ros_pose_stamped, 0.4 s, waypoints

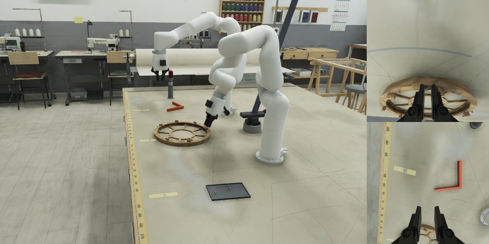R 469 -431 231, 0 0 -100, -97 -25 0, 24. L 251 -37 54, 36 6 -93, -20 98 -1, 12. Camera 728 1462 645, -20 -91 -35, -98 21 2
right_pose: {position: {x: 0.4692, y: -0.4309, z: 0.2306}, orientation: {x: -0.792, y: 0.611, z: -0.001, w: 0.002}}
right_gripper: {position: 0.0240}
left_pose: {position: {x: 0.2508, y: -0.0368, z: 0.0539}, orientation: {x: -0.100, y: 0.977, z: 0.012, w: 0.187}}
left_gripper: {position: 0.0123}

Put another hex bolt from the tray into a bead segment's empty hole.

right_pose: {position: {x: 0.4691, y: -0.4310, z: 0.2307}, orientation: {x: -0.792, y: 0.611, z: -0.001, w: 0.002}}
left_pose: {position: {x: 0.3636, y: 0.0716, z: 0.0872}, orientation: {x: -0.173, y: 0.984, z: 0.002, w: 0.041}}
